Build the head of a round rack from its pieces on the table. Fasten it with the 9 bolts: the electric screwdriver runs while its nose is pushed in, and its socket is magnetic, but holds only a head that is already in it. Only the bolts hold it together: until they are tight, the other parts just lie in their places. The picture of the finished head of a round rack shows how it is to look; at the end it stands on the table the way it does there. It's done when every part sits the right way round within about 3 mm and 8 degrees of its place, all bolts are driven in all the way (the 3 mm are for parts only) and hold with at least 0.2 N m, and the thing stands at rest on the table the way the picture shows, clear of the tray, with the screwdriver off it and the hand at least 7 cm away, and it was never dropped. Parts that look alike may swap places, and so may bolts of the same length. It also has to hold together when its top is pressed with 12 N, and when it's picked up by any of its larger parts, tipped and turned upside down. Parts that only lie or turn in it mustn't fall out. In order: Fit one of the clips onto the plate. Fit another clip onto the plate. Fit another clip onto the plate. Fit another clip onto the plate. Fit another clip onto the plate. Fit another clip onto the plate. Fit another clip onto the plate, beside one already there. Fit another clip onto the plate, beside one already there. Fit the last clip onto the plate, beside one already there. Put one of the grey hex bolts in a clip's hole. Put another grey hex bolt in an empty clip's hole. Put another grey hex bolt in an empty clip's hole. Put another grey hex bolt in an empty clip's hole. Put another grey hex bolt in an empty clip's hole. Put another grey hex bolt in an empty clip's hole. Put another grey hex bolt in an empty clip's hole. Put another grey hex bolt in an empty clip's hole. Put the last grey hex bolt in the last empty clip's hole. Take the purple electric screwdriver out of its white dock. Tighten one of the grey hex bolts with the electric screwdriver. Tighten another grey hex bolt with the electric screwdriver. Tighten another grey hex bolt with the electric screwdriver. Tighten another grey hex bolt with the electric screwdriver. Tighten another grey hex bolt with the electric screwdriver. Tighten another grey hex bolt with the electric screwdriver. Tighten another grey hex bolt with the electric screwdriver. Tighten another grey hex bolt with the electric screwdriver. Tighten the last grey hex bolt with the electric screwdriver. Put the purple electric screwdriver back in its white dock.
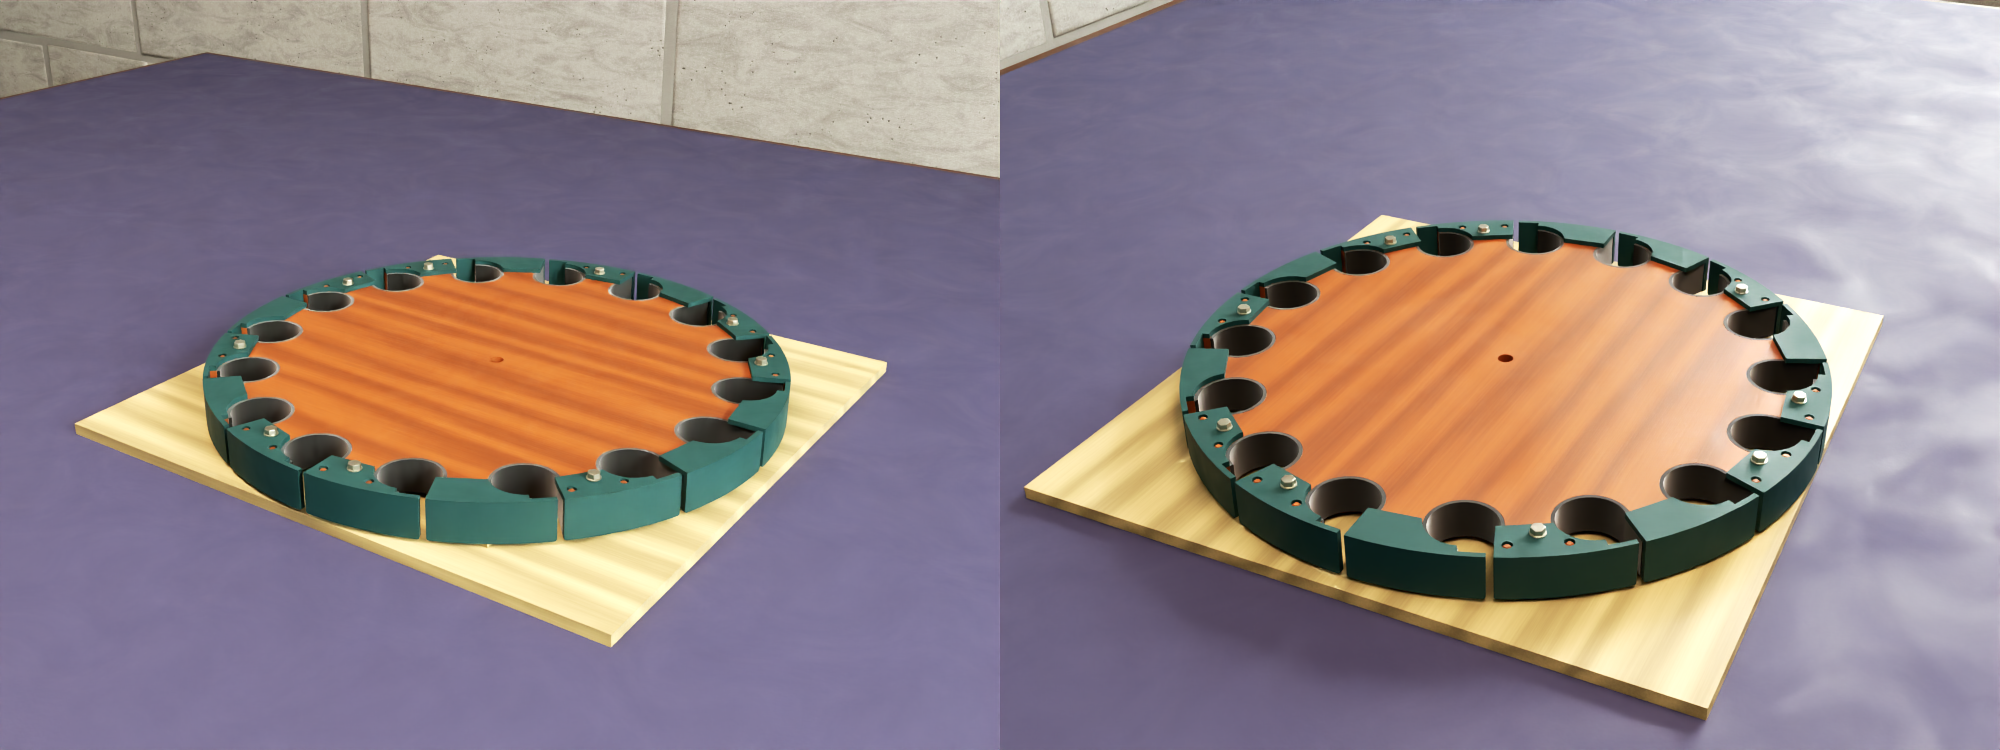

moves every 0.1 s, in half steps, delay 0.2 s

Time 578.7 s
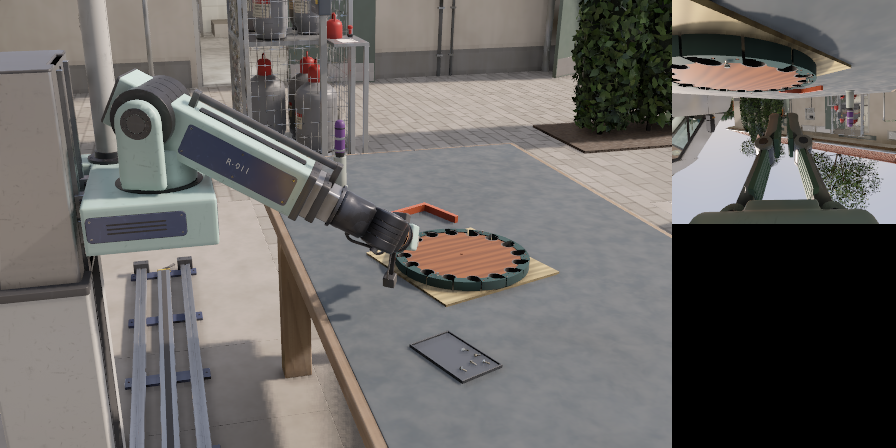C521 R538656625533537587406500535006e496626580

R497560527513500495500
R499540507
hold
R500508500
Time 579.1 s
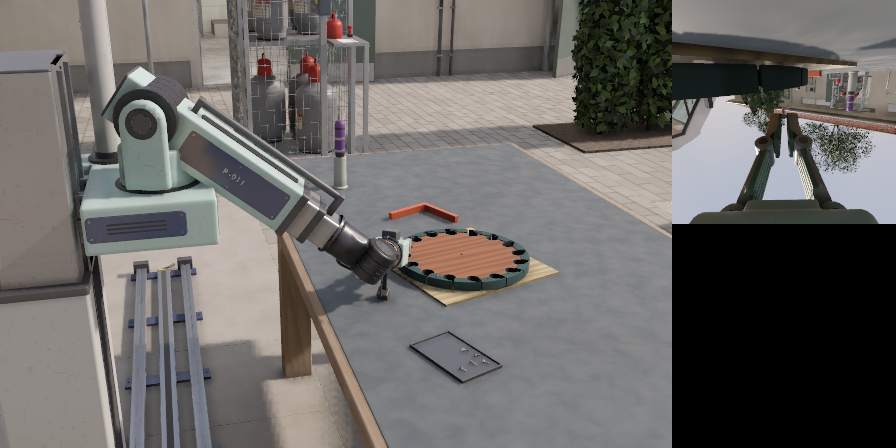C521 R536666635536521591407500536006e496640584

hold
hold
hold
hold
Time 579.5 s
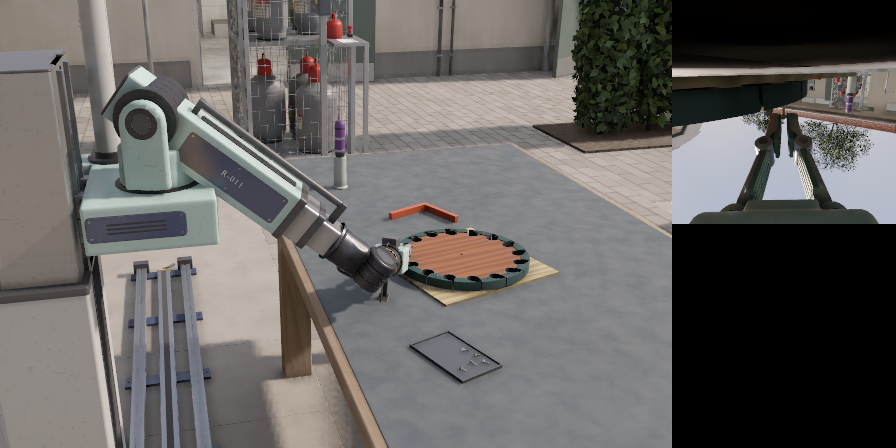C521 R537667635535521591407500536006e496640584

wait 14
R501504502498500501500
R501506502
R501506502
R502506499
R502508499
R500512500
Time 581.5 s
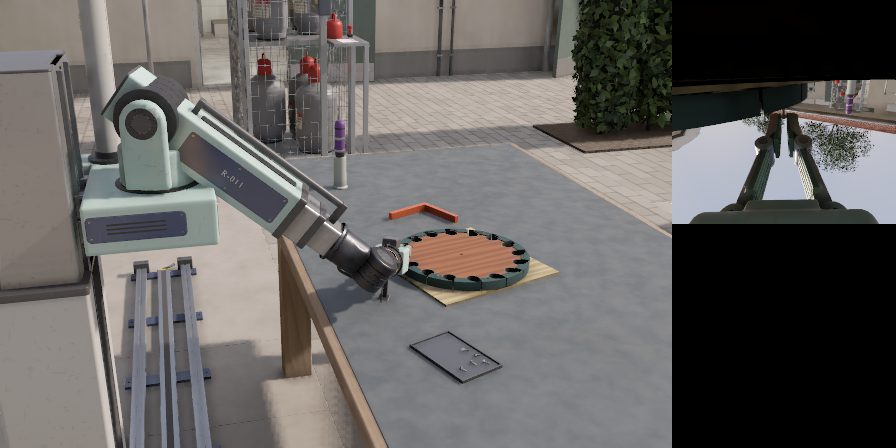C521 R537668635535522591407500536006e496641584

R500510500
hold
hold
hold
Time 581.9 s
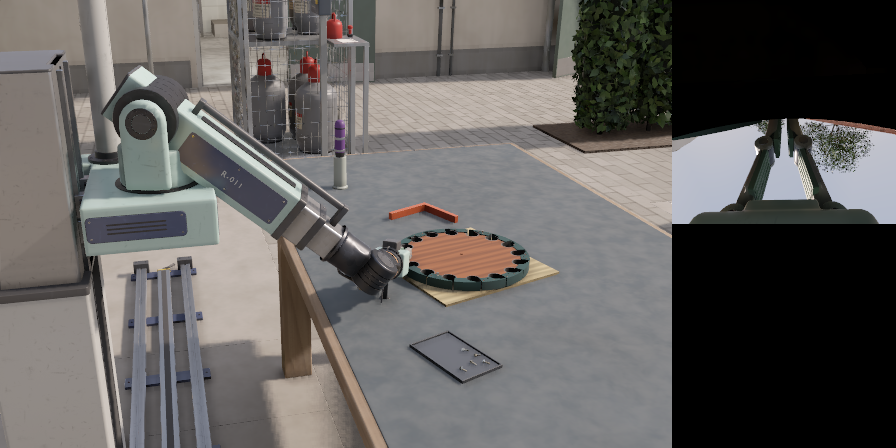C521 R537670635535522591407500536006e496642584

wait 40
R500500500500500500514
R500500500500500500507
hold
hold
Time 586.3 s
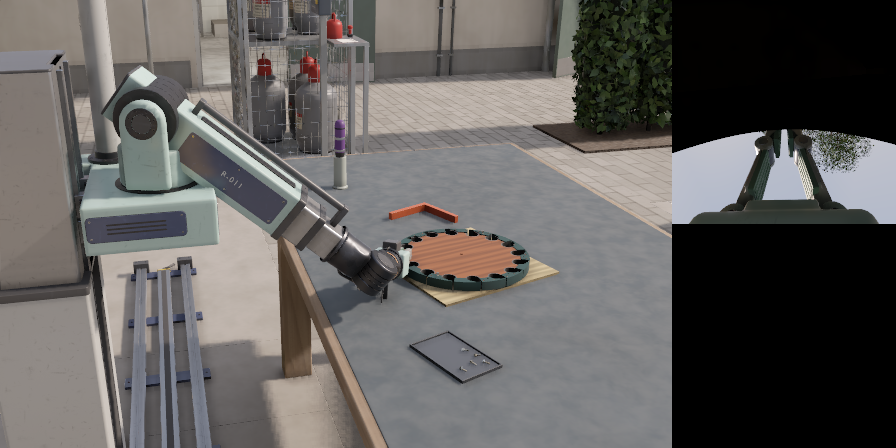C521 R537670635535522591407500536006e496642584

R500498500
R499486498
R500468496497500499500
R503452480486496492500
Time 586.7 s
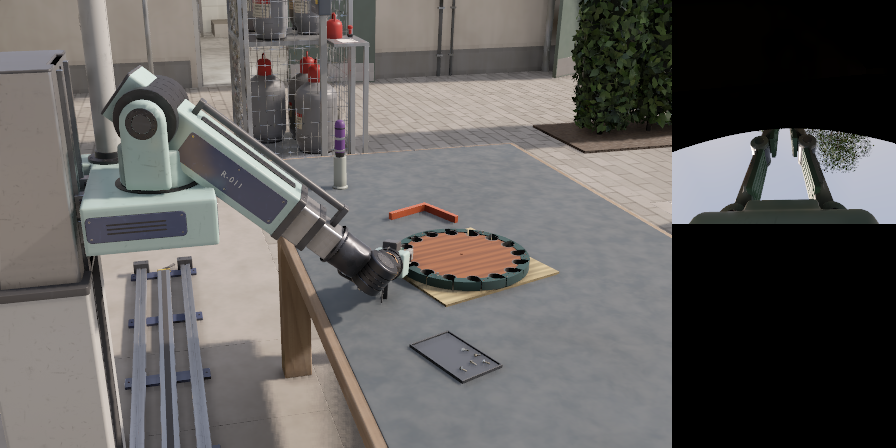C521 R537669635535522591407500536013e496642584

R505444459472492481500
R513448436457486471500
R520456420447482465500
R522466408440476462500
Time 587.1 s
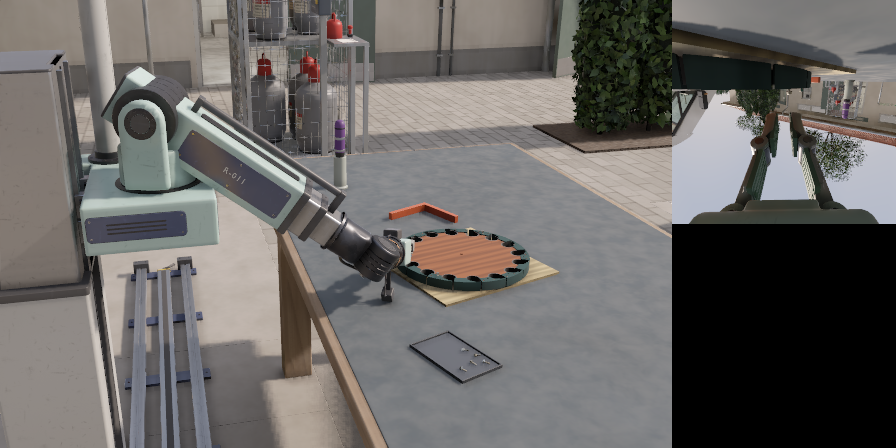C521 R537661630534531589406512531013e496630581

R520476400439472463500
R519482394439468463500
R520488391440464465500
R522492390441460466500
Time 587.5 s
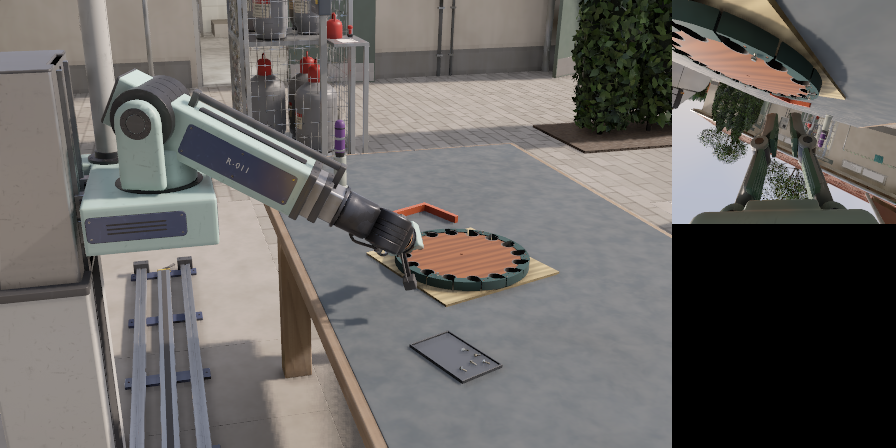C521 R541656614530553579408539508013e500616573

R524494389441456471500
R522498390442454473500
R519502389442452477500
R520508391443448479500
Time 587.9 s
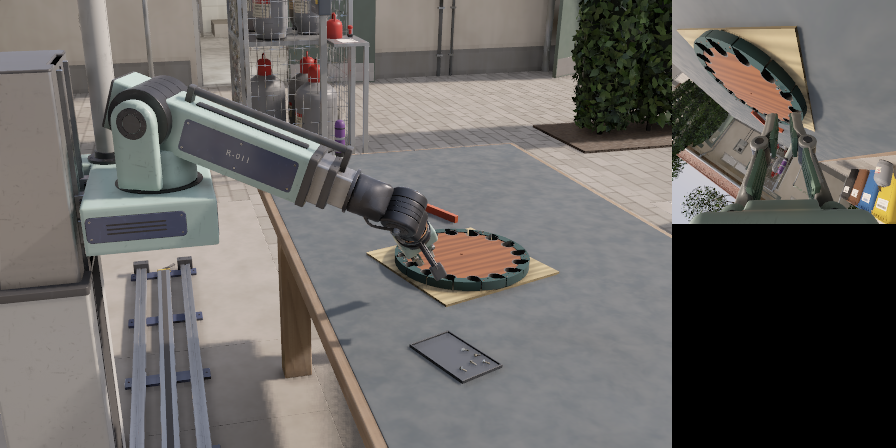C521 R544655596524573564419552472013e506606565

R521512393445446482500
R523518396447442486500
R522522399449442489500
R522526399448440492500
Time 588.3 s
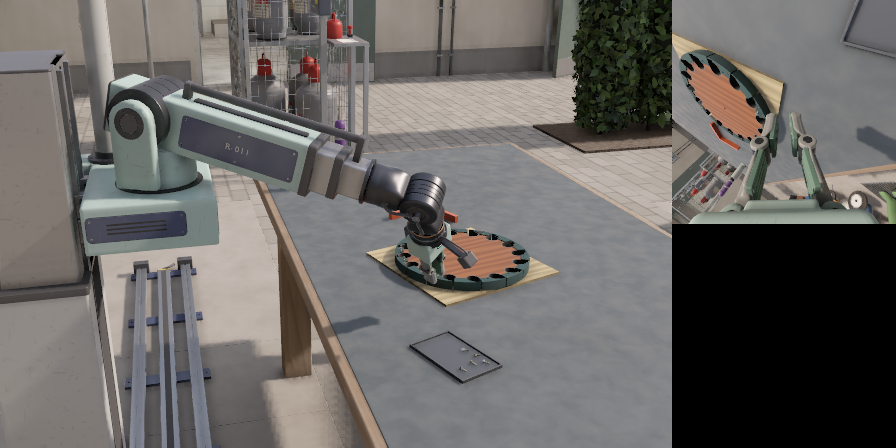C521 R547656579517588545439545435013e513601559

R525528400450438496500
R524532402450436500500
R522536411453436505500
R517548422458440507500
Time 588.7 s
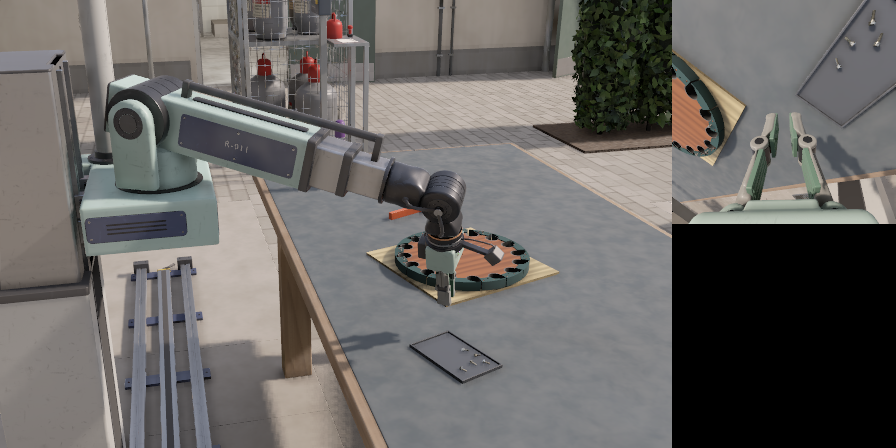C521 R550661562508597522468524408013e522600555

R514558438464448509500
R510562456474464507500
R506556474486480503500
R502540487494492501500
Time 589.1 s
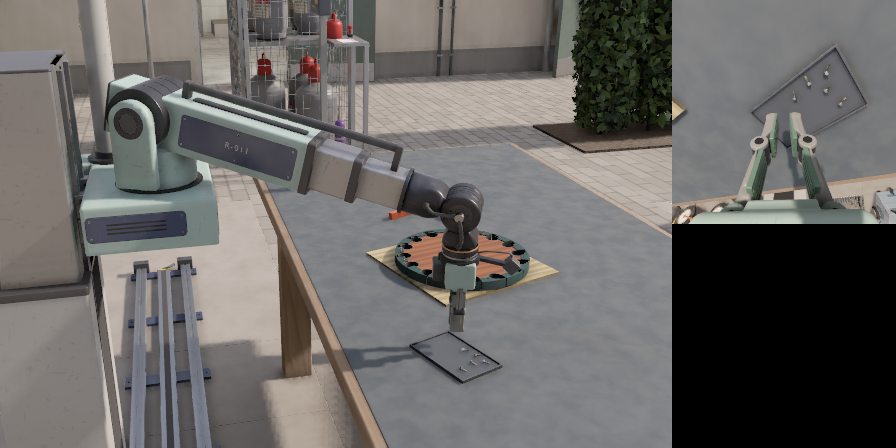C521 R553669551501600503497503400013e529606554

R502522495
hold
hold
hold
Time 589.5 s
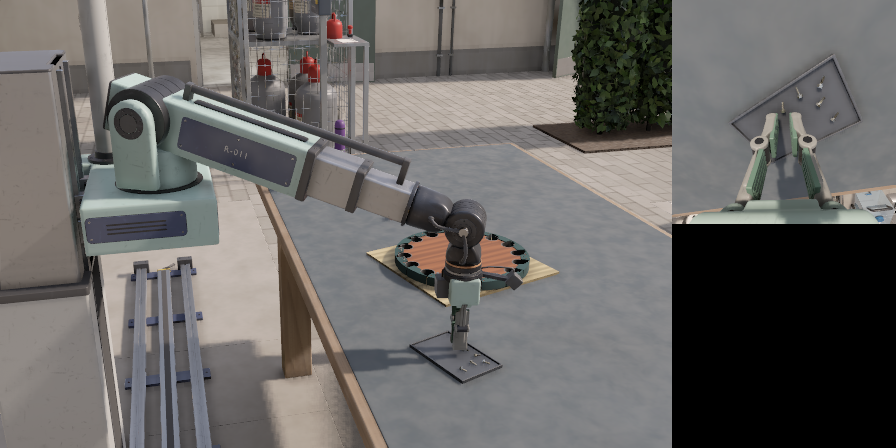C521 R553674549500600500501500400013e530611554

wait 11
R500504500500498500500
R500512500501496497500
R500518500503494496500
R500518500
R500512500
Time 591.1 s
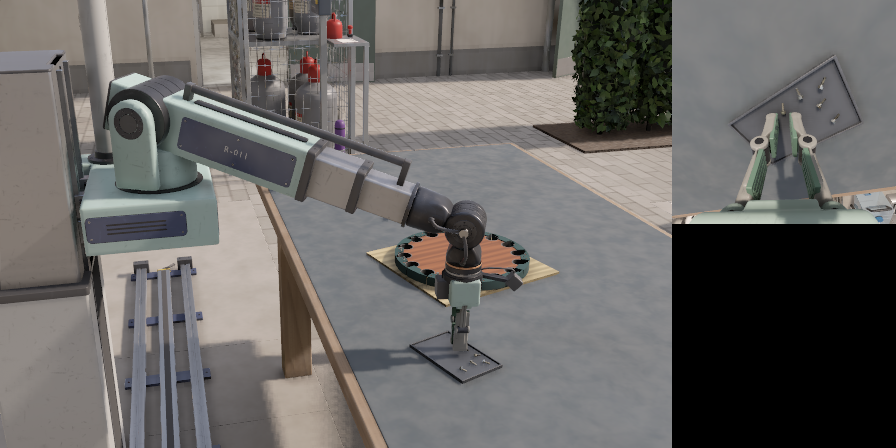C521 R553675549501600500502500400013e529612554

hold
R500502500500500500487
hold
hold
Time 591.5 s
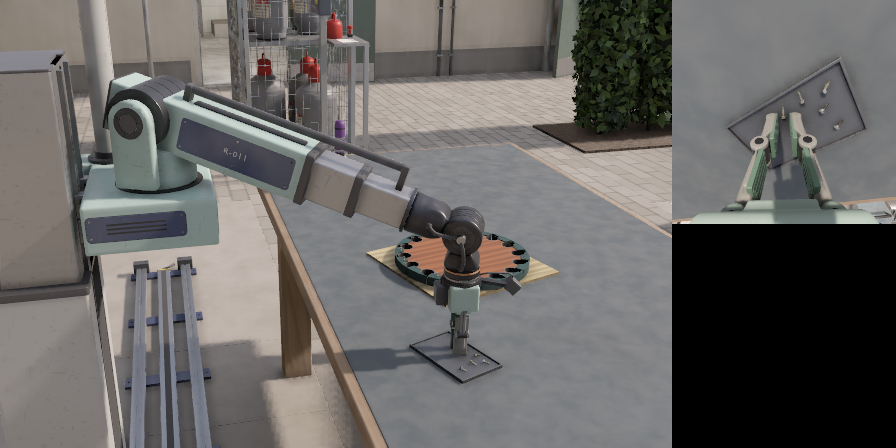C521 R553677549502600501503501400013e529613554

hold
hold
hold
hold
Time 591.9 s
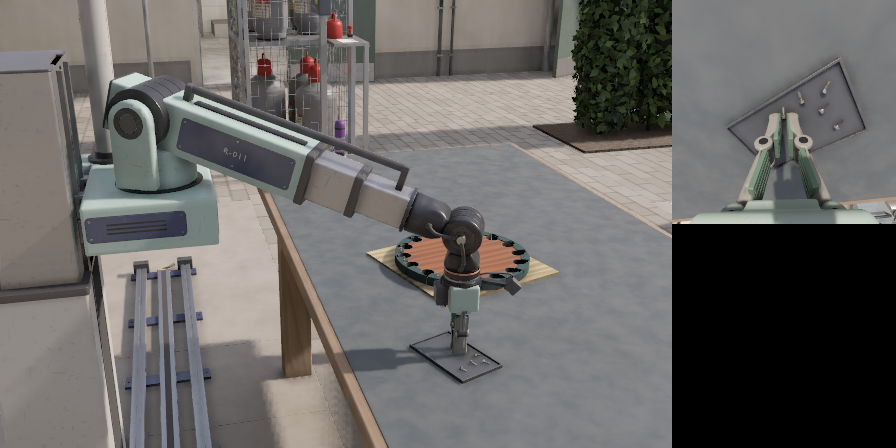C521 R553677549502600501503501400006e529613554

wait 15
R501496502
R499476503501500502500
R507452512505504504500
R521434534514514508500
R541430562524524514500
R558438585535534522500
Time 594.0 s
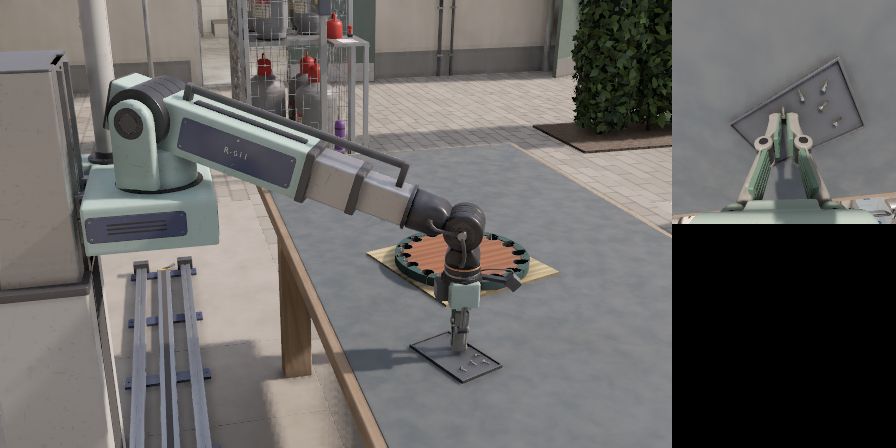C521 R553672550500600502502502400006e531608554

R566448599540538528500
R567458609542540531500
R568464616540540535500
R567470618539540538500
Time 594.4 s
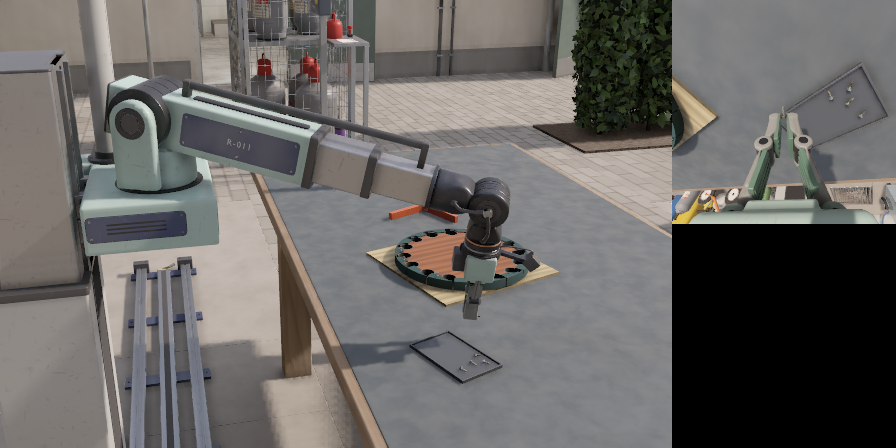C521 R563662563491597521482519403006e546602556

R570474619538538541500
R572478618536536542500
R570480619535534543500
R568484620534532545500
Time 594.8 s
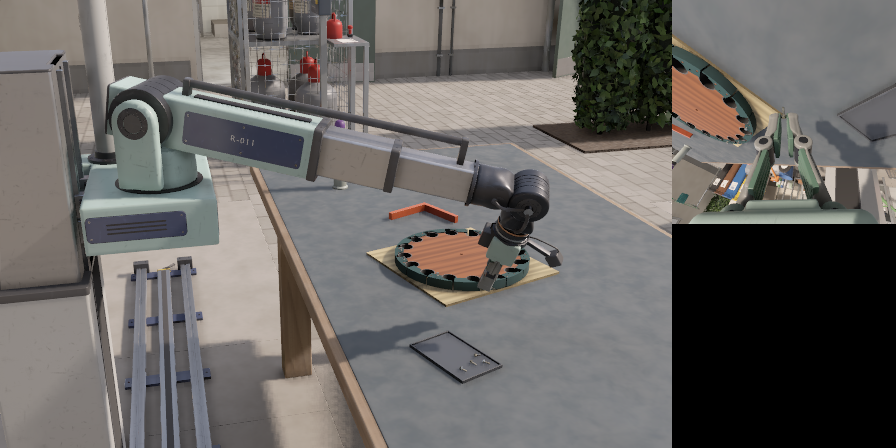C521 R574657582479587544456532416006e564604561

R566488621533532548500
R567492623531530549500
R567496623531528552500
R569502622529526553500
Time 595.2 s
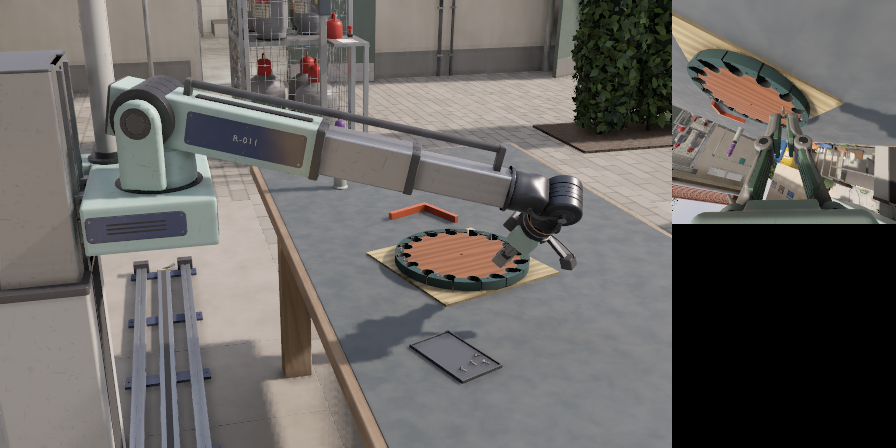C521 R586654602468570564434532432006e581611569

R570510619529524557500
R570518619530520559500
R567526614528518560500
R560544602523514551500
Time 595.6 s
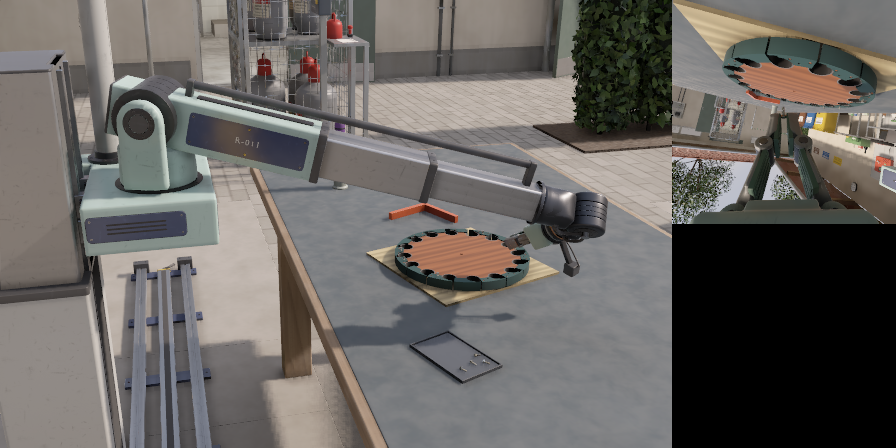C521 R597654622461548579417519447006e597624579

R549556580518510540500
R530562550511506524500
R515556524
R504536507502502504500
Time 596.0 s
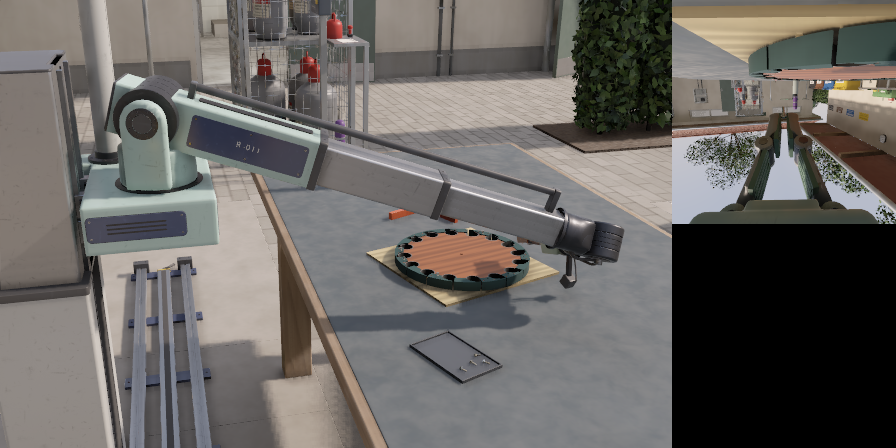C521 R607662638456525586411501455006e608642589

hold
hold
hold
hold
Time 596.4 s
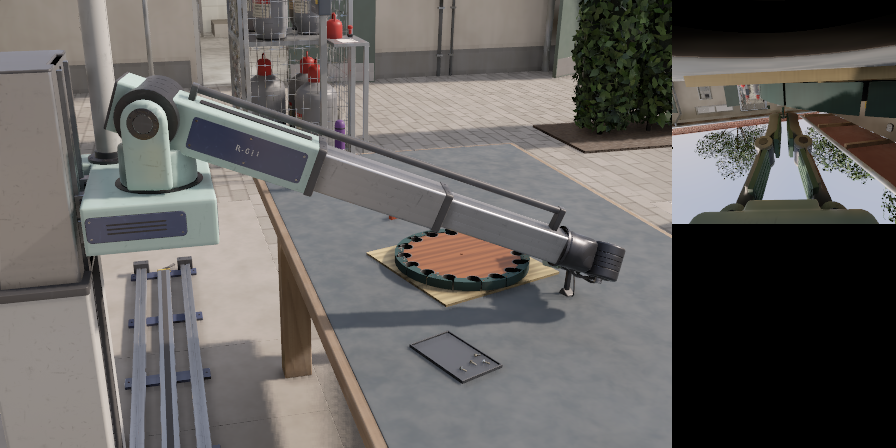C521 R608667639456522587410499456006e608647589

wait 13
R500502500
R497504499500502500500
R497506499
R497506499
R500506500
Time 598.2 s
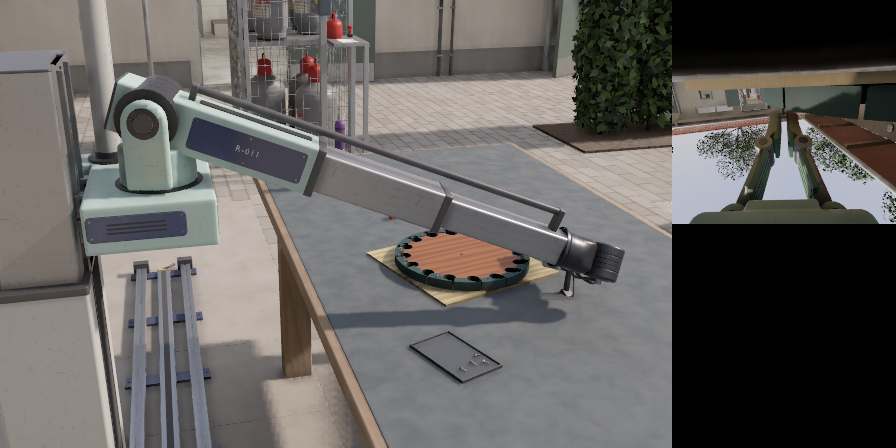C521 R608668639457522588410499456006e608647589

R500508500
R500510500
R500510500
hold
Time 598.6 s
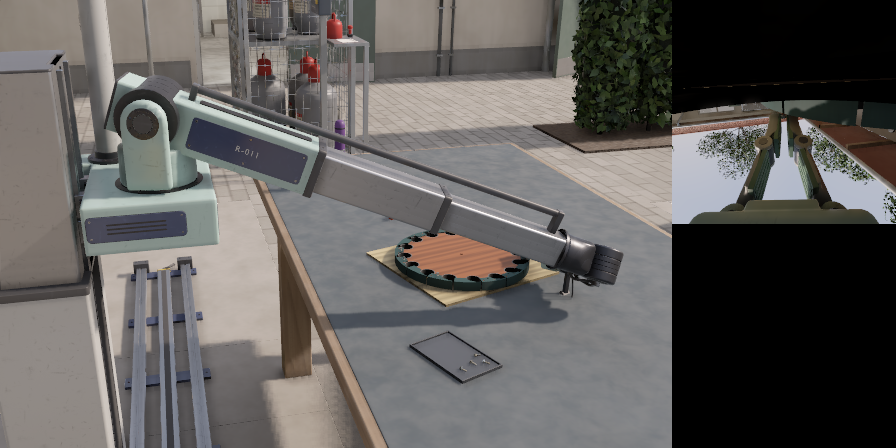C521 R608669639457522588410499456006e608648589

hold
hold
hold
hold
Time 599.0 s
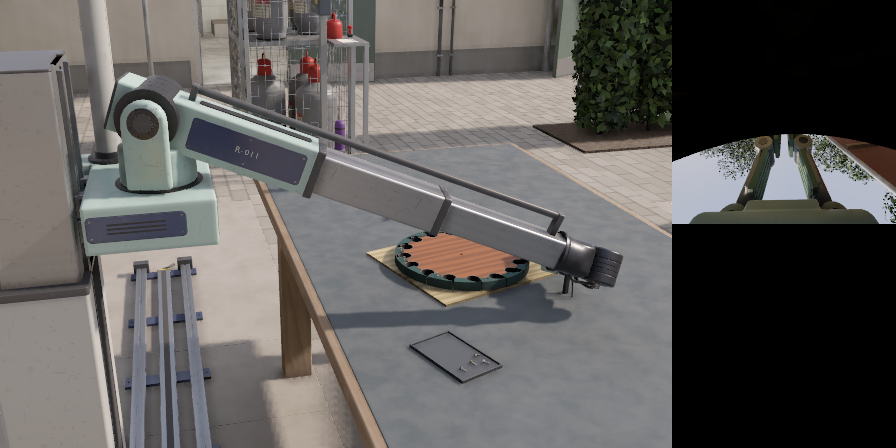C521 R608670639457522588410499456006e608649589

hold
hold
hold
hold
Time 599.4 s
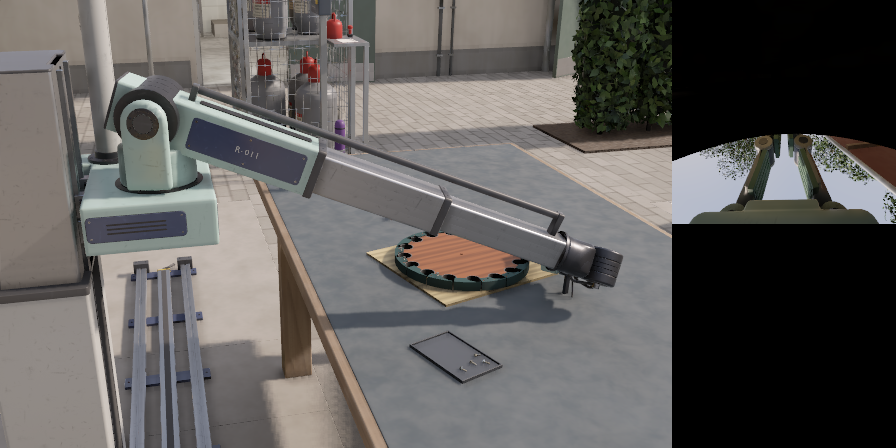C521 R608670639457522588410499456006e608649589

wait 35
R500500500500500500515
R500500500500500500507
hold
hold
hold
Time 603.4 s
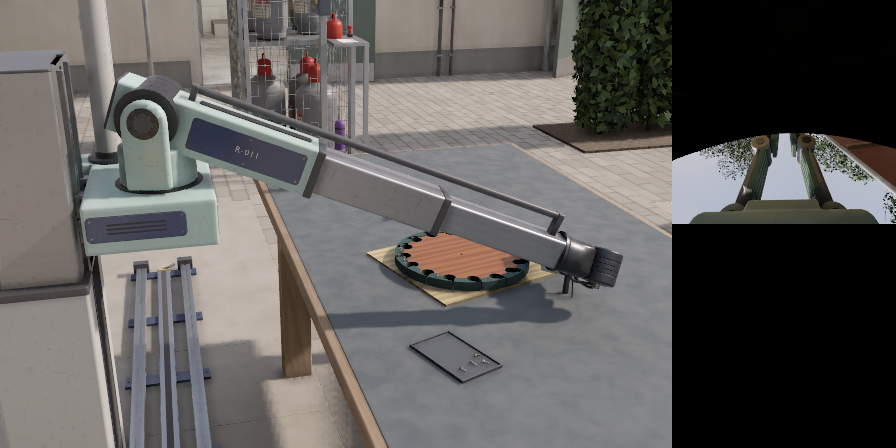C521 R608670639457522588410499456020e608649589

hold
R499496498
R499478498
R495460491498500496500
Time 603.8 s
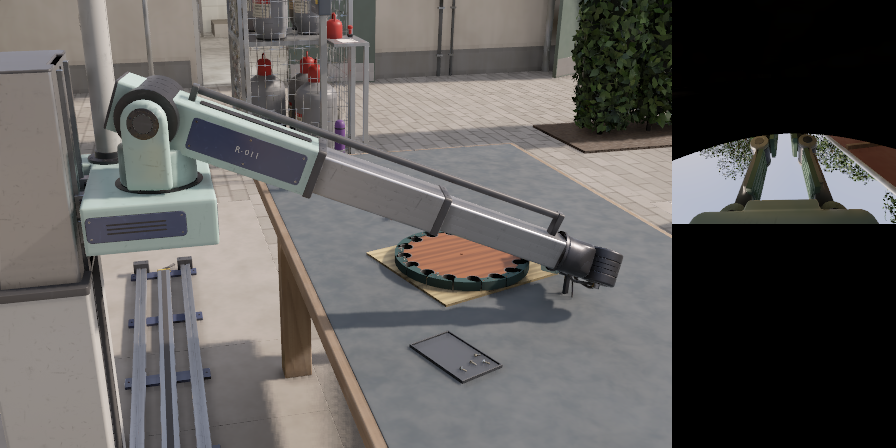C521 R608670639457522588410499456013e608649589

R482446467490500490500
R466444439481498483500
R454448411473496476500
R449456394468494472500
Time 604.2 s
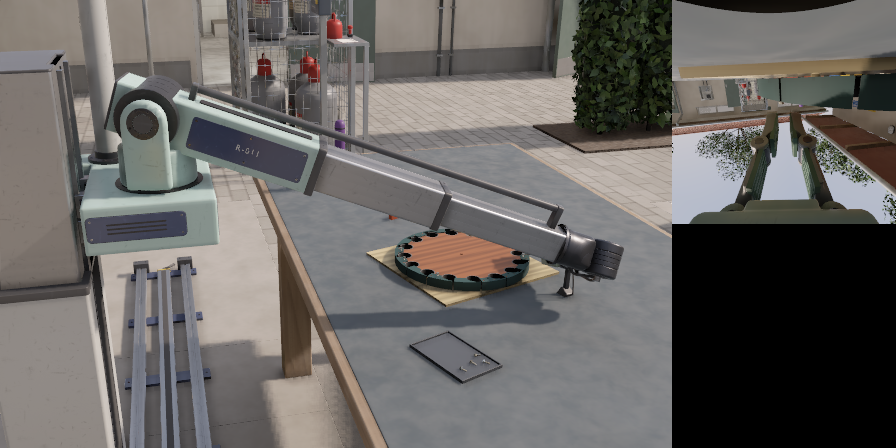C521 R606664636458526587410501456013e604639586

R445470387465494469500
R444480385465492469500
R438488383465492469500
R436492383465490469500
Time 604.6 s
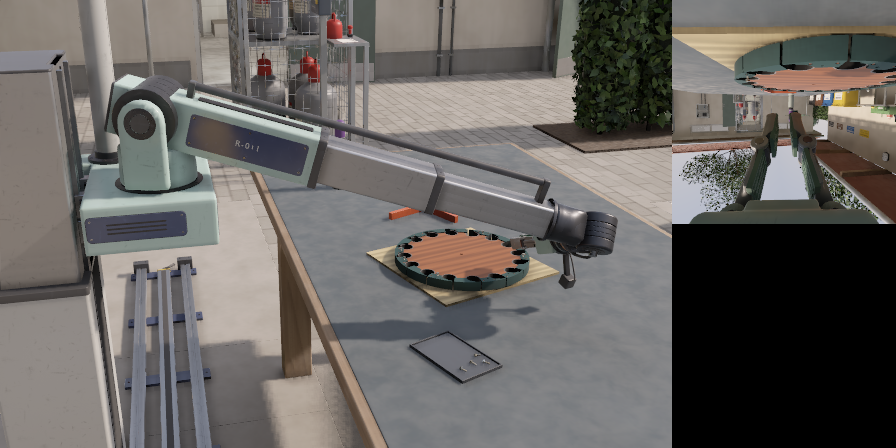C521 R598657619462547579412507453013e593622574

R433496382463490470500
R436500383464490472500
R440506382464490472500
R446508381465488474500
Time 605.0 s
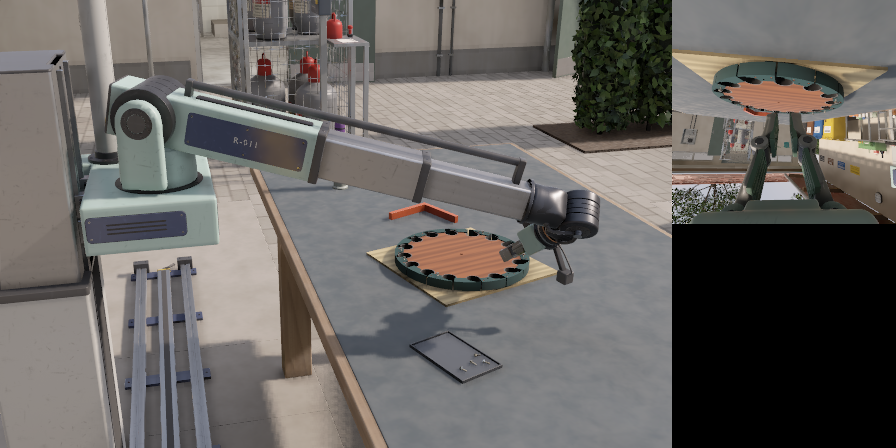C521 R587656600468568566416512447013e578611564

R446508381463488475500
R448510380463488475500
R443514379463488475500
R442518377461486476500
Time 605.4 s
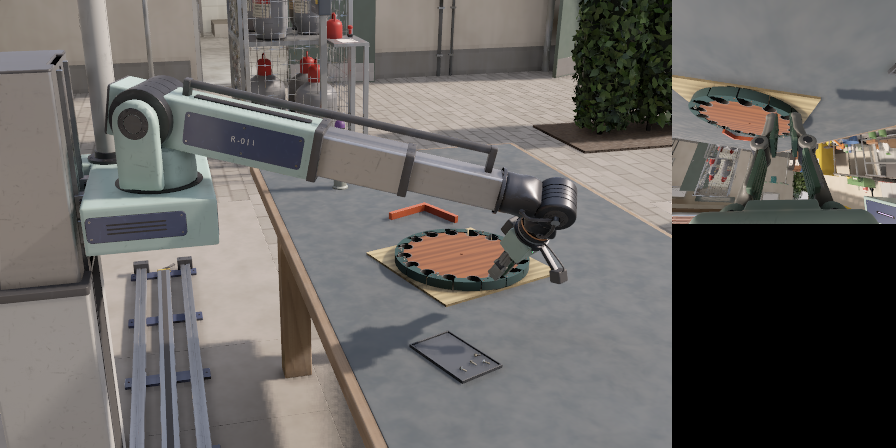C521 R577657581476584549421513440013e564604556

R439522381461486476500
R440526382460484476500
R440534387458484477500
R442542390458484477500
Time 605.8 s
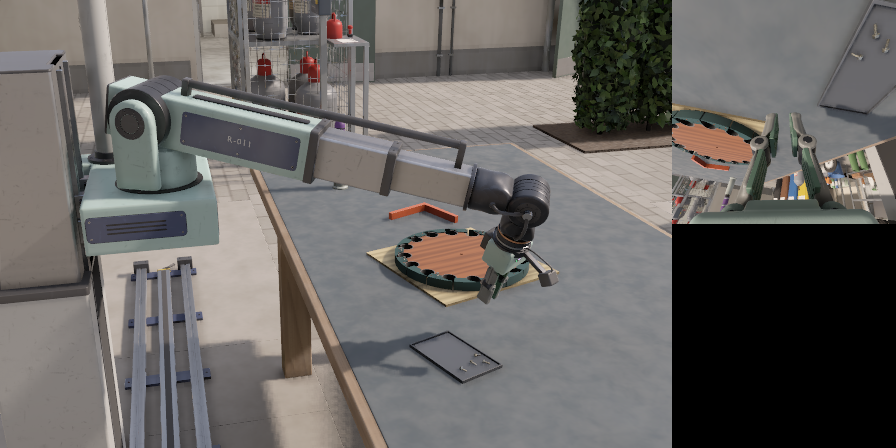C521 R568660561486595529428510432013e549602549

R451550406463488479500
R459556425471490484500
R477556453481494490500
R489552476
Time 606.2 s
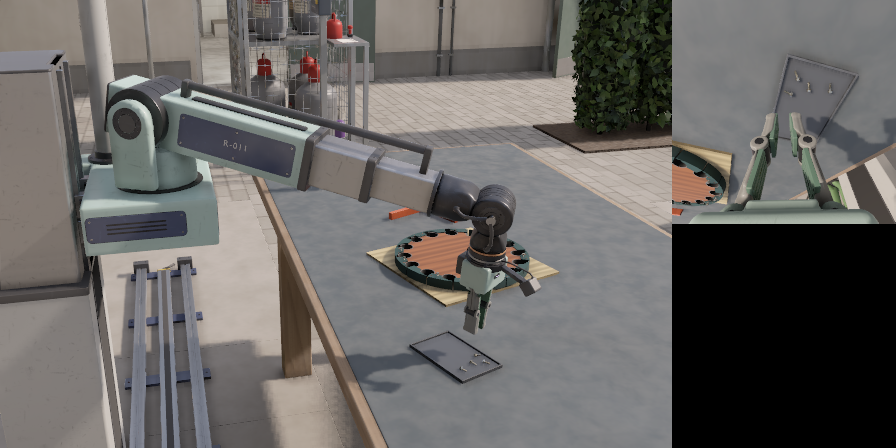C521 R558667544497600507435503424013e535605546

R498536492
hold
hold
hold
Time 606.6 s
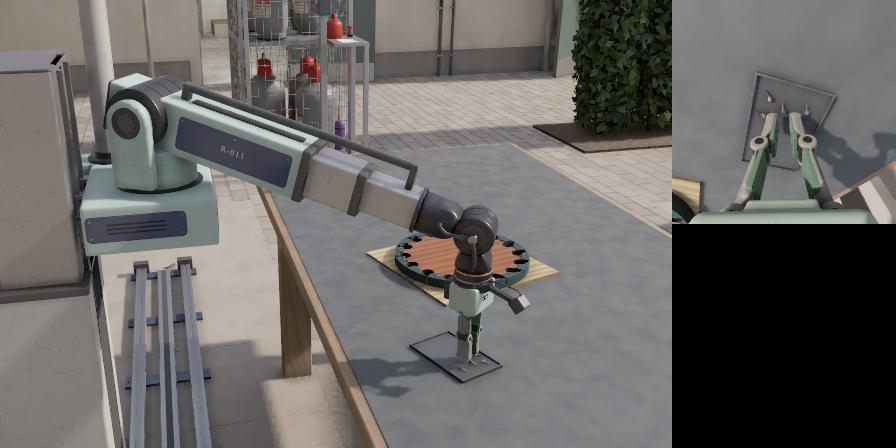C521 R556674539500600500436500423013e533611546

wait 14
R500502500
R501508502
R501512502499500498500
R501514502
